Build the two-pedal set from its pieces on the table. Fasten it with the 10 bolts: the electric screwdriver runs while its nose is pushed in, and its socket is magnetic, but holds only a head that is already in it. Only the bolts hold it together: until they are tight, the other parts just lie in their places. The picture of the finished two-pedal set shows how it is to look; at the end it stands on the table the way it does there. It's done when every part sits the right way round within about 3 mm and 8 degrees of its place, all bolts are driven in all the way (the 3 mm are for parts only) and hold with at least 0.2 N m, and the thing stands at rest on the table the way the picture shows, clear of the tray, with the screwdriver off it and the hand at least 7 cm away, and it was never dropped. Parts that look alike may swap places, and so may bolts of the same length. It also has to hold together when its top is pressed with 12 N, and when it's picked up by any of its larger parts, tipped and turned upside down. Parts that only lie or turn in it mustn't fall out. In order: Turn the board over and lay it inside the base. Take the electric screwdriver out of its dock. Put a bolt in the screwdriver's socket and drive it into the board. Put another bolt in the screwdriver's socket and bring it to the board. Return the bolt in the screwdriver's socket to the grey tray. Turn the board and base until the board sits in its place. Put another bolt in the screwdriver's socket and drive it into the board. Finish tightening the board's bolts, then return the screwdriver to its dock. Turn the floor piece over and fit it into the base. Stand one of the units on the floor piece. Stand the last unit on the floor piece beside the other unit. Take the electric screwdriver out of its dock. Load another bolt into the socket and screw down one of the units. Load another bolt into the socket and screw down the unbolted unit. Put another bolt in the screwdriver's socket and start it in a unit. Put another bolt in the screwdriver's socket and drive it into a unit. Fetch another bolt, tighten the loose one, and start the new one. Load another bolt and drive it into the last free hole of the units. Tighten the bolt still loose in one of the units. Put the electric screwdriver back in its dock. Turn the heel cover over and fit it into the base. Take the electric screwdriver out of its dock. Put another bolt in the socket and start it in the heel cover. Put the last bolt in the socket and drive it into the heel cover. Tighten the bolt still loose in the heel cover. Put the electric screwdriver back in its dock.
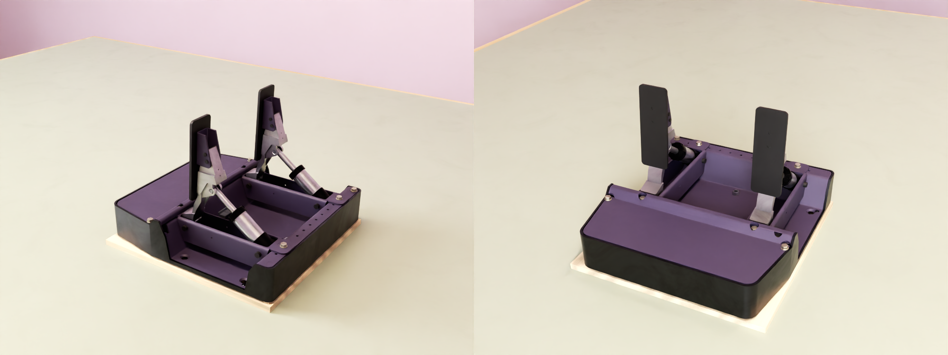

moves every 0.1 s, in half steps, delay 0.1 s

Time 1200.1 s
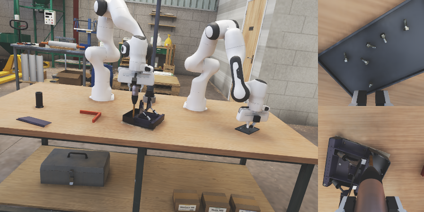C517 R471584570500600499400500501037e415474657 L649627588500600500597500525011e591488631

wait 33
R500500500
hold
R500502500
R501504502
R501506502
hold
R500508500
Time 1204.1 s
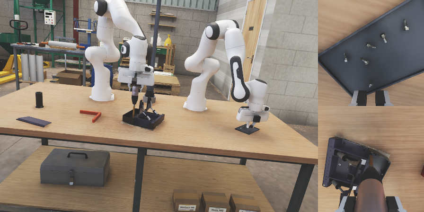C517 R471584570499600499400499501037e416474657 L649627588500600500597500525011e591488631

hold
R498508501
R498508501
hold
